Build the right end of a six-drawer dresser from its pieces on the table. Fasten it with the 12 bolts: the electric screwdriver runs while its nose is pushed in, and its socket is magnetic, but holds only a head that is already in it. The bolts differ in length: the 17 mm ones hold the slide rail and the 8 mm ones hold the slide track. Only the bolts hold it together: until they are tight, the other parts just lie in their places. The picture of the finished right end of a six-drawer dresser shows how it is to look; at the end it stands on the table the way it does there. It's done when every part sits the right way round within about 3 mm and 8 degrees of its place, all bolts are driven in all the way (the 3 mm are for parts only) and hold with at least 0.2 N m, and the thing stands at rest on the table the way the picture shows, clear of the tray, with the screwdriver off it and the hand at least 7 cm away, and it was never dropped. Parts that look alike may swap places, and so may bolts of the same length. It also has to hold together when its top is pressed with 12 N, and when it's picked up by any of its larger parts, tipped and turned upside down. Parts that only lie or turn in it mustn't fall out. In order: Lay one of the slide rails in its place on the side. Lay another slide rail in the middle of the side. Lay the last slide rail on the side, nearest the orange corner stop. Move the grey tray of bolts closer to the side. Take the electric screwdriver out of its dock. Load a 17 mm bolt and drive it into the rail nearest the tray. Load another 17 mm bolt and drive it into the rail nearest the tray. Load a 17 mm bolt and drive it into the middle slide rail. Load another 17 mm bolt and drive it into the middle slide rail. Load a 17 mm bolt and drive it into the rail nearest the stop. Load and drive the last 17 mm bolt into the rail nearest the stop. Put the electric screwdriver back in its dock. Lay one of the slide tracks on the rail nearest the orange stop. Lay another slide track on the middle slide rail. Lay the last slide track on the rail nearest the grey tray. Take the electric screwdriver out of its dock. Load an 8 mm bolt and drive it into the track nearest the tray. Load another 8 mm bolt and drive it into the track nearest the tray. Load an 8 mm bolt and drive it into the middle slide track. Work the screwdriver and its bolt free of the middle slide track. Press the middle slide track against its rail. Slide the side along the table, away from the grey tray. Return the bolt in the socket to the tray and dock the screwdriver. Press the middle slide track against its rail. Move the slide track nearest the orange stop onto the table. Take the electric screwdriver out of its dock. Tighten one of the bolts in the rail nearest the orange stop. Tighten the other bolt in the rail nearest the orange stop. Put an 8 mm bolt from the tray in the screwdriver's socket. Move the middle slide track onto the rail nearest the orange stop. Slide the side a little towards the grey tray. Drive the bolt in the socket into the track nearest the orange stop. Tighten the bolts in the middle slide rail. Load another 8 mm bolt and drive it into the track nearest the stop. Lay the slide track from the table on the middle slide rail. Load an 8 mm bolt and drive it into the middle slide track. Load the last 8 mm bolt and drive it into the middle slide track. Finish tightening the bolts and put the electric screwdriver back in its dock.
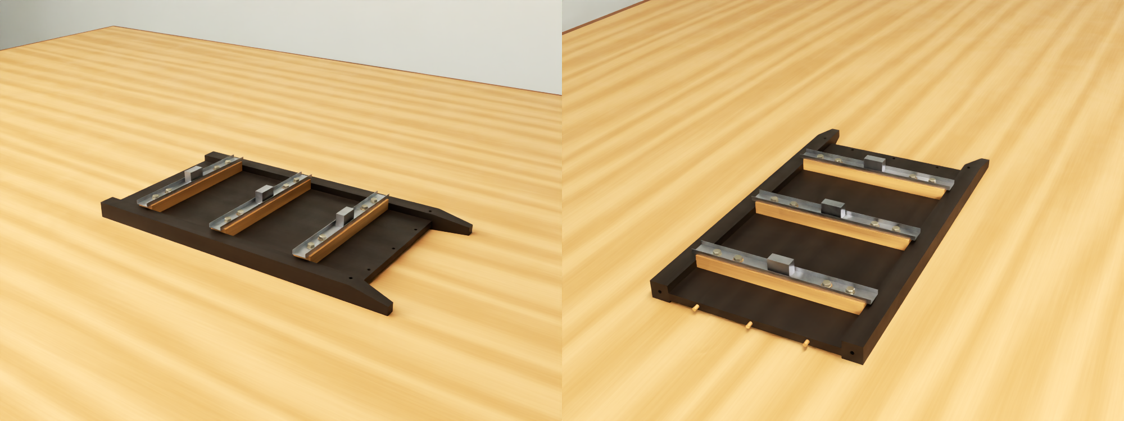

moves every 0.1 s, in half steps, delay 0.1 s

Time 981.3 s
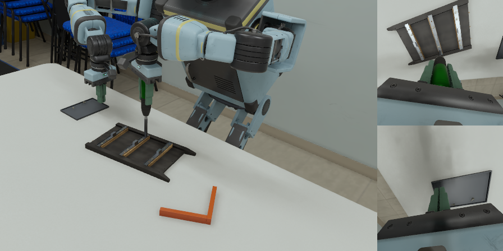C530 R428670578500600500439500421002e395589643 L474638523501600500448500585031e541580487

hold
hold
hold
hold
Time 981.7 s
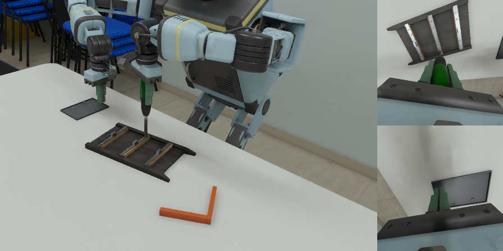C530 R428670578500600500439500421002e395589643 L474638523501600500448500585031e541580487

hold
hold
hold
hold
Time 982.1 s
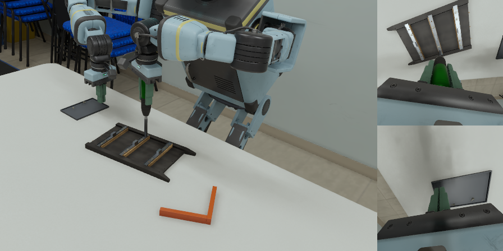C530 R428670578500600500439500421002e395589643 L474638523501600500448500585031e541580487

hold
hold
hold
hold
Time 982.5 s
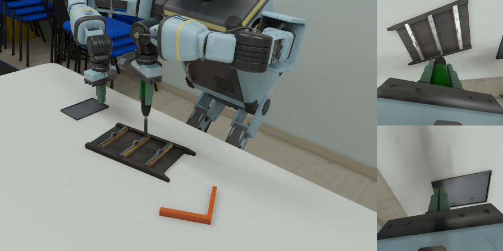C530 R428670578500600500439500421002e395589643 L474638523501600500448500585031e541580487

hold
hold
hold
hold
